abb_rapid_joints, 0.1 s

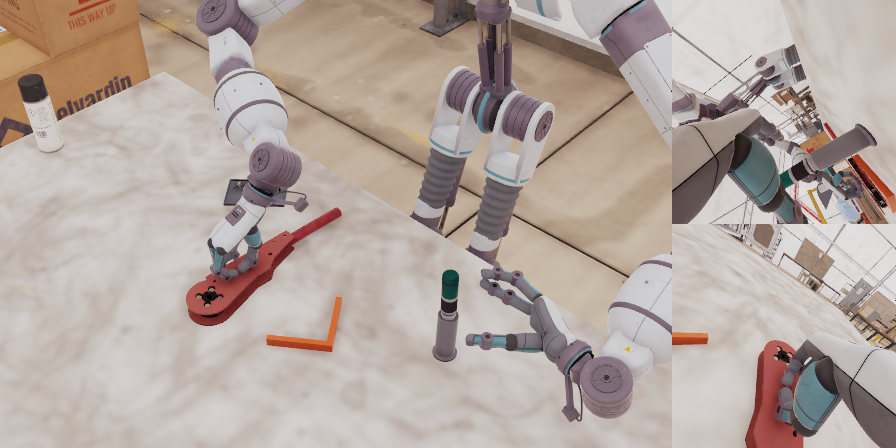R joints 64 38 -85 102 14 -72 88, 677 -97 798, 8 0 -100, 98 -17 8, 0, tips 25 45 134, 28 68 136, 9 55 79. L joints 21 58 -25 74 -29 102 -20, 495 397 915, 45 -89 4, 89 44 -5, 119, tips 21 14 152, 30 -128 154, 6 -130 155. Torso joints 547. Base. Camera 1337 900 1970, -52 -54 -66, -70 71 -3
T_ROB_R: MoveAbsJ [64.2,38.0,-85.0,102.0,14.4,-71.5,88.0], vmax, fine, tool0;
T_ROB_R: g_MoveTo 0.0;
T_ROB_R: Set_thumb [24.6,45.2,133.5];
T_ROB_R: Set_index [27.9,67.6,135.7];
T_ROB_R: Set_middle [9.0,55.4,78.8];
T_ROB_L: MoveAbsJ [20.5,57.8,-25.4,73.7,-29.4,102.0,-19.8], vmax, fine, tool0;
T_ROB_L: g_MoveTo 119.0;
T_ROB_L: Set_thumb [21.1,14.0,151.6];
T_ROB_L: Set_index [30.0,-127.8,154.2];
T_ROB_L: Set_middle [5.9,-130.1,154.6];
Set_torso [546.8];
Set_base [0.0,0.0,0.0];

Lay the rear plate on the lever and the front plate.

T_ROB_R: MoveAbsJ [64.0,38.0,-85.0,101.9,14.2,-71.5,88.1], vmax, fine, tool0;
T_ROB_R: Set_thumb [29.1,62.5,125.0];
T_ROB_R: Set_index [31.6,49.0,121.7];
T_ROB_R: Set_middle [9.0,54.7,79.3];
T_ROB_L: MoveAbsJ [20.5,57.8,-25.4,73.7,-29.4,102.0,-19.9], vmax, fine, tool0;
T_ROB_L: Set_thumb [21.1,14.2,152.3];
T_ROB_L: Set_index [30.0,-129.6,153.6];
T_ROB_L: Set_middle [6.0,-130.4,154.3];
Set_base [0.0,-0.1,0.0];
